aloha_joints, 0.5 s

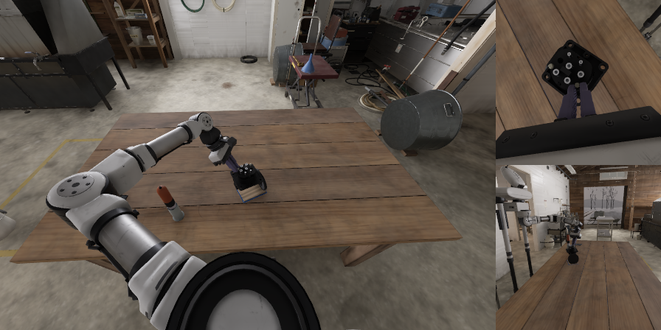R joints -61 91 98 95 59 76 -99, 723 23 926, -16 -48 -86, -95 32 0, 8. Torso joints 683. Base. Camera 248 -4 1473, 67 -3 -75, -5 -100 0
[-1.069, 1.596, 1.706, 1.661, 1.029, 1.324, -1.732, 0.07, 0.683, 0.000, 0.000, 0.000]

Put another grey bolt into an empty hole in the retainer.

[-1.066, 1.599, 1.709, 1.661, 1.034, 1.323, -1.735, 0.21, 0.683, 0.000, 0.000, 0.000]
